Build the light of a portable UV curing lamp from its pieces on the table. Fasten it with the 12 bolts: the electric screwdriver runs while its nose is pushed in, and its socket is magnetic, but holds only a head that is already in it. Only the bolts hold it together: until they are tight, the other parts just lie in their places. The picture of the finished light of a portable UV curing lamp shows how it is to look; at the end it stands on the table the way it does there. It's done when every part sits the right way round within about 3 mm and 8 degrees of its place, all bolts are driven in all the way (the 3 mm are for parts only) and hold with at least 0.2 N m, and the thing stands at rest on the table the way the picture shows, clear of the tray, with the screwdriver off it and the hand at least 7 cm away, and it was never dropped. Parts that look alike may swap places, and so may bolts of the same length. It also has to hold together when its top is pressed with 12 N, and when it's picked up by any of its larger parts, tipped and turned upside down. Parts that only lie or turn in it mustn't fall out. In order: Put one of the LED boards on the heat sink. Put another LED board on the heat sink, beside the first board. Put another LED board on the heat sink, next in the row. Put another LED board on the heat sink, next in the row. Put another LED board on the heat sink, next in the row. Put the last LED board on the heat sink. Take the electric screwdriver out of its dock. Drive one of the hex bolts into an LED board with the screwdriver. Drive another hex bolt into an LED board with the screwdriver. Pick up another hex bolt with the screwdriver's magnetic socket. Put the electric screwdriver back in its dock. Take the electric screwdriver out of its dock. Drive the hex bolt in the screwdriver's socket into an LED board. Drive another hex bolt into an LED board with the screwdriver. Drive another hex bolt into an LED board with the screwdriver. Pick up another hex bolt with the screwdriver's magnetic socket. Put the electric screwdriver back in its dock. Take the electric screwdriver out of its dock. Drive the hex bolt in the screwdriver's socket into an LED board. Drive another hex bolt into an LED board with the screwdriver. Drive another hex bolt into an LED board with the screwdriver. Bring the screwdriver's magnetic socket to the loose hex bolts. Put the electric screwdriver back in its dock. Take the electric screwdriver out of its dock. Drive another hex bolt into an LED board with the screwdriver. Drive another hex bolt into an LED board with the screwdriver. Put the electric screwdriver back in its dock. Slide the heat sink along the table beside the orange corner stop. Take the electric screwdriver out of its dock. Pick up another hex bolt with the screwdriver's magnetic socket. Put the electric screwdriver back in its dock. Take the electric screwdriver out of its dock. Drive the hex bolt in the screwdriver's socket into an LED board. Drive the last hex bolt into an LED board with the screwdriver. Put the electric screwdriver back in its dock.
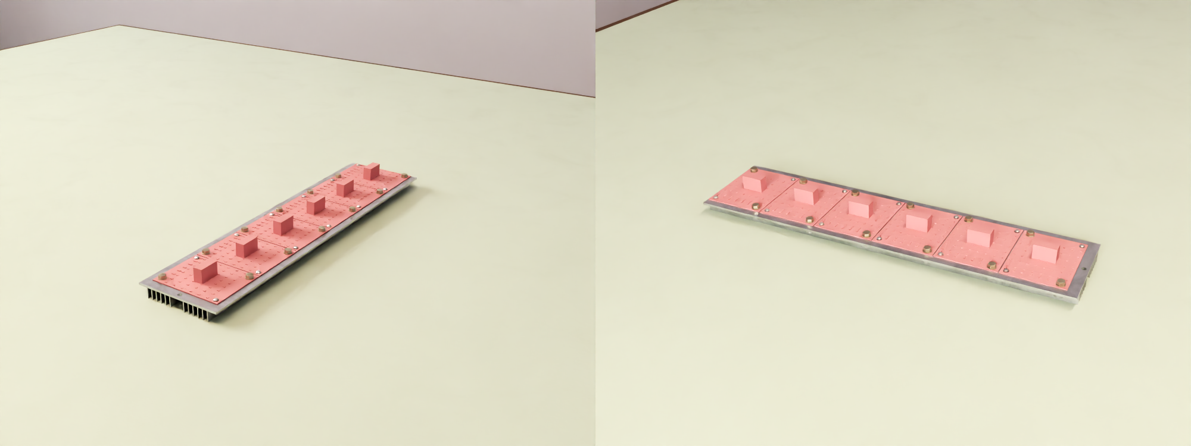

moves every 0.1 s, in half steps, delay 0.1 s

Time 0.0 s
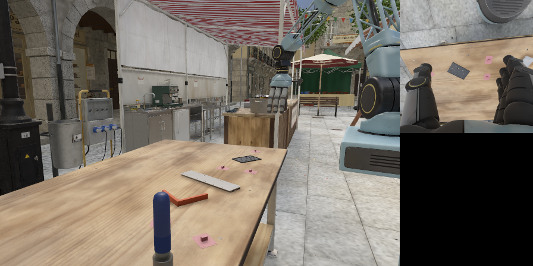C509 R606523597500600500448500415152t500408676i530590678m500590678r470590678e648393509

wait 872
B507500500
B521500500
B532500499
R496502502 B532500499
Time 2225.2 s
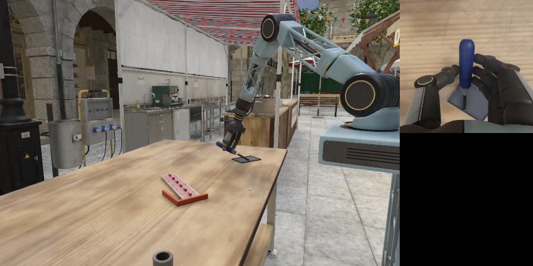C509 R541583640467593518548500588025t500474675i530522678m500522677r470522678e585434553

R514500504i500488496
R512500500500496500500
R507498493500490500500
R504498483498480499500
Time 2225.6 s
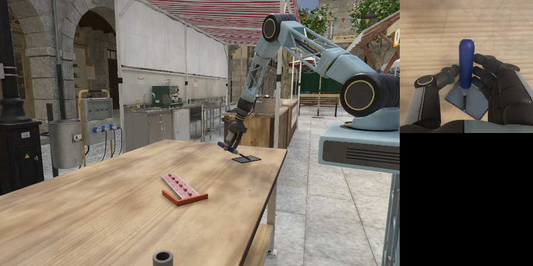C509 R544584640467593517545499589025t500474675i530522678m500522677r470523678e587434553

R500498474498470499500
R501498469499464502500
R503496466499462502500e522496507
R508496469500466500500
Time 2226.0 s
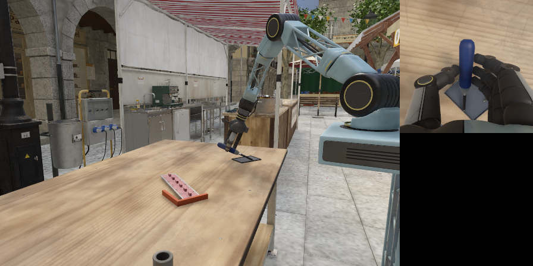C509 R544584635464593509524500597025t500474675i530522678m500522677r470522678e592433555

R508496477500474500500
R513496484497482501500
R516498494497488501500
R514498497500492500500i500487496
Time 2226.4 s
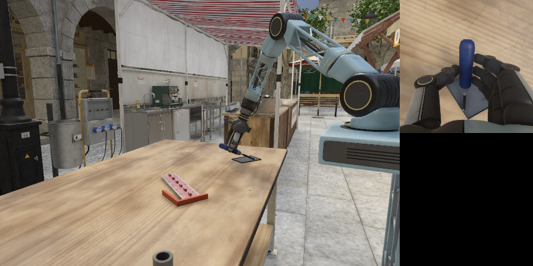C509 R546583630463593502506500600025t500474675i530522678m500522677r470522678e595432556

R513498499500494500500
R511498498500492500500
R510500492500488500500
R510498488500484500500
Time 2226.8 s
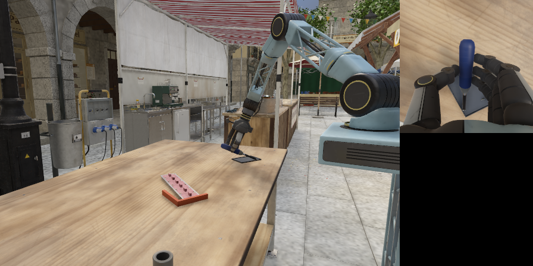C509 R549583629463593500500500600025t500474675i530522678m500522677r470522678e598432557

R510498488498484499500
R512498489498484499500
R512500489500484500500
R512498489500488500500
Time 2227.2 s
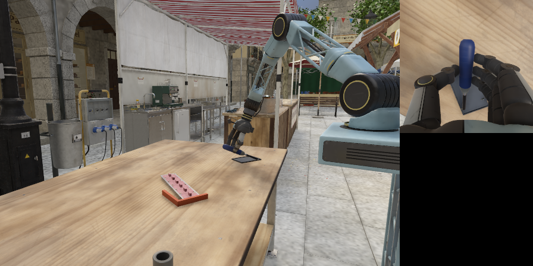C509 R551584627463593495487500599025t500474675i530522678m500522677r470522678e599432558

R508498491500494500500m500487496
R504498493500496500500
R507498497
R508500498
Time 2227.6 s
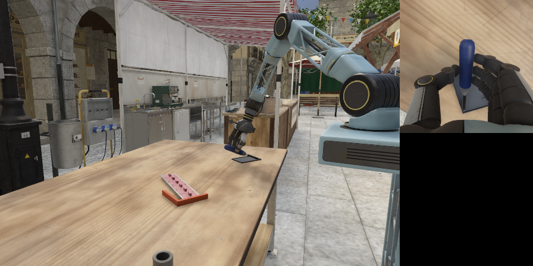C509 R553584625463593493482500598025t500474675i530522678m500522678r470522678e601432558

R507500497
R507500497
R507500500
R509502501
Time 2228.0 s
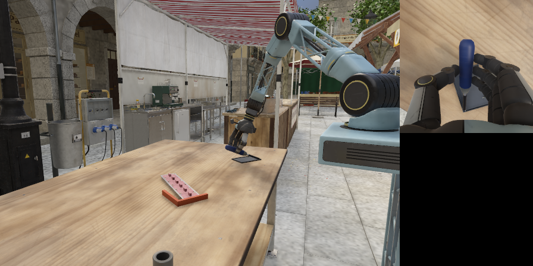C509 R554584625463593493482500598025t500474675i530522678m500522678r470522678e602431558

R509504501500500500500
R509504501
R509502501i500487495
hold
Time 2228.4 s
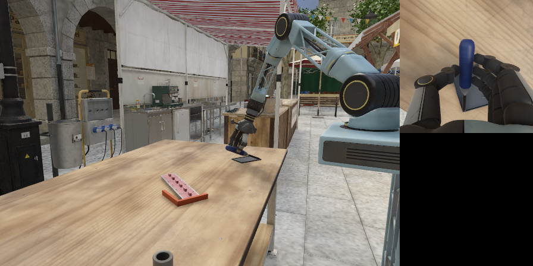C509 R554584625463593493481500598025t500474675i530522678m500522678r470522678e602432559

hold
R507502500
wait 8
R504500501
R503498499
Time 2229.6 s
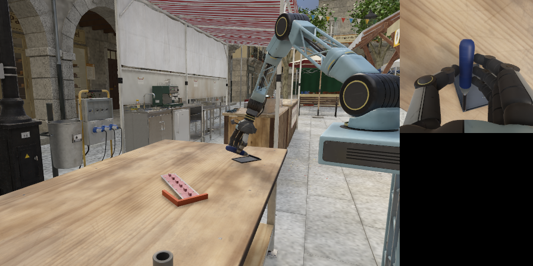C509 R555585625463593493481500598025t500474675i530522678m500522678r470522678e602432559

R498494499
R492490497
R482484495
R476482494
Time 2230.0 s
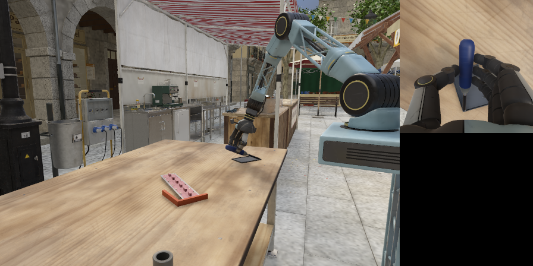C509 R554584625464593493482500598025t500474675i530522678m500522678r470522678e602431558

R480484494
R488490497
hold
hold
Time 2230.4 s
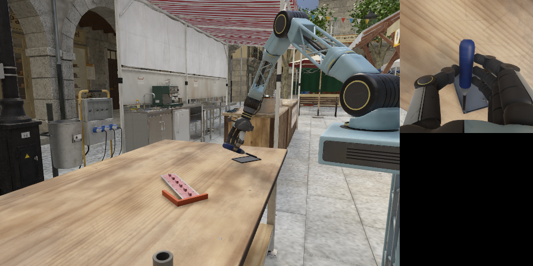C509 R550581623463593493482500598025t500474675i530522678m500522678r470522678e600430556

hold
hold
hold
hold
R500498500
hold
hold
hold
Ri500486495
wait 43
Rt500524491
hold
hold
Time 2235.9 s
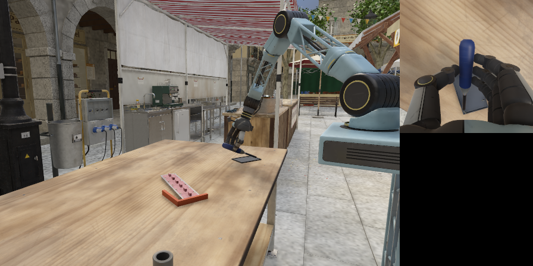C509 R549581624463593493482500598025t500474675i530522678m500522678r470522678e600430556

hold
hold
Rt500525490
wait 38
Rr500485495
hold
hold
hold
hold
hold
hold
hold
hold
hold
hold
hold
hold
hold
hold
hold
R501498503500502500500
R501498510500508500500
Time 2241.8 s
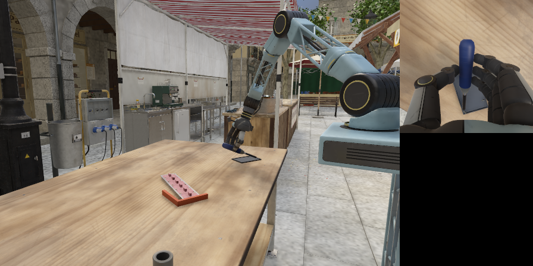C509 R549581624463593493482500598025t500474675i530522678m500522678r470522678e600430556

R502498526500516500500
R504496541500528500500
R509496556500540500500
R513496564500548500500
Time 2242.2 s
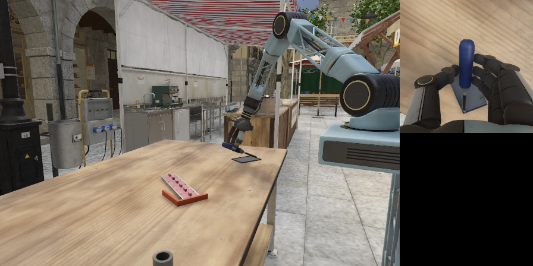C509 R549581629462593498494500600025t500474675i530522678m500522678r470522678e599431557

R517494569501550498500
R522494569501552498500
R525494567503554499500
R532494564502554501500
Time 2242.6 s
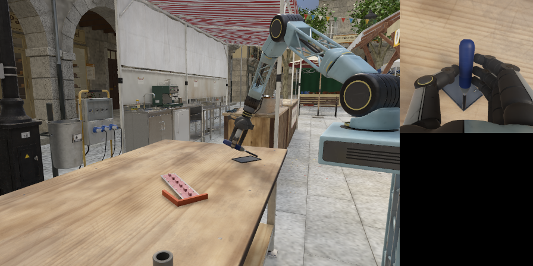C509 R553580644465593511531501595025t500474675i530522678m500522678r470522678e596434557

R536496557502554501500
R541498554503554499500
R544498550501554498500
R550498545501554498500
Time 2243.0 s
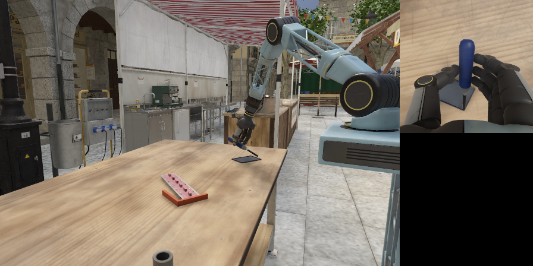C509 R561580657471593524566501575025t500474675i530522678m500522678r470522678e591436557

R556498539501554498500
R561496535501554498500e454518489
R563496532501554498500
R565498526501554498500
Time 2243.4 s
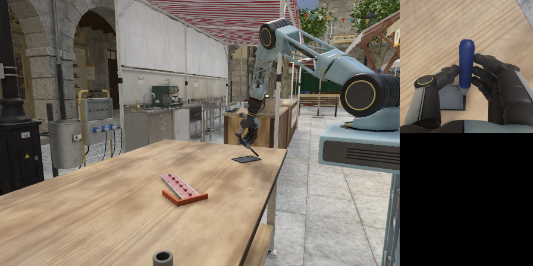C509 R573580666483593534590501544025t500474675i530522678m500522678r470522678e583440556

R567496518501554498500
R567494511502554497500
R566500505502552497500
R560502503501544498500
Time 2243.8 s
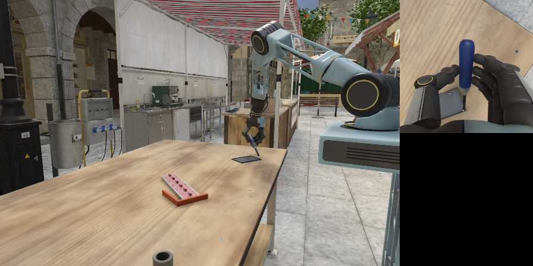C509 R587579671498592538600501505025t500474675i530522678m500522678r470522678e574445554

R549504501501534498500
R534502499501524498500
R518502498498514499500
hold
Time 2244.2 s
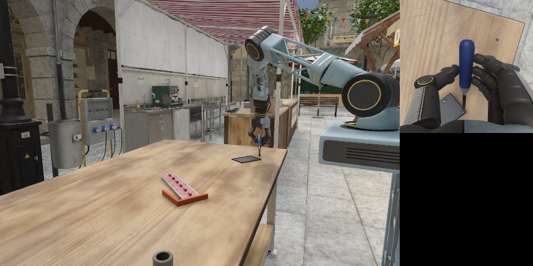C509 R598580671508592538598500478025t500474675i530522678m500522678r470522678e568451553

hold
R499498497501500498500
hold
hold
